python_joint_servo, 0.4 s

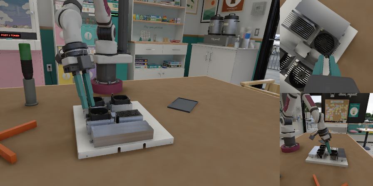R joints 32 35 106 21 38 -91, 408 -174 90, 29 14 -95, 42 -91 0, 12. Camera 949 -277 298, -85 43 -30, 43 90 5
arm.servo_j([0.551, 0.613, 1.847, 0.359, 0.659, -1.583])
arm.gripper.move(0.012)

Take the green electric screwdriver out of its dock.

arm.servo_j([0.605, 0.477, 1.877, 0.226, 0.776, -1.459])
arm.gripper.move(0.052)
